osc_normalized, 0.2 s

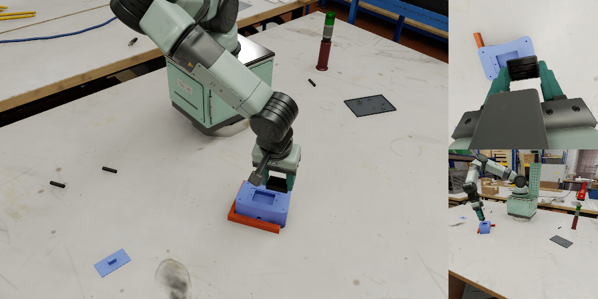R 415 -161 136, -8 24 -97, 86 51 5, 50. Camera 875 -688 816, -59 48 -65, 63 78 0

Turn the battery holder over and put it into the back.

[-0.115, -0.051, -0.103, 0.137, 0.076, 0.062, 0.15]
